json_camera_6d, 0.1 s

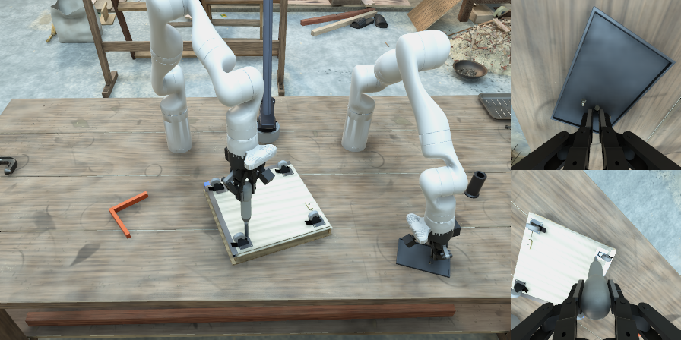R -26 51 1121, 3 74 67, -72 48 -50, 34. L 521 237 1235, 24 68 69, -16 -68 72, 8. Camera 1812, 0 -73 -69
{"right": {"position": [-0.026, 0.051, 1.121], "rotation": [0.691, 0.469, -0.550, -0.722, 0.476, -0.501], "gripper": 0.034}, "left": {"position": [0.521, 0.237, 1.235], "rotation": [-0.957, 0.283, 0.057, -0.157, -0.677, 0.719], "gripper": 0.008}}

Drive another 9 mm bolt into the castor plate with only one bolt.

{"right": {"position": [-0.024, 0.050, 1.120], "rotation": [0.692, 0.467, -0.551, -0.722, 0.475, -0.503], "gripper": 0.025}, "left": {"position": [0.521, 0.238, 1.236], "rotation": [-0.957, 0.284, 0.058, -0.157, -0.677, 0.719], "gripper": 0.009}}
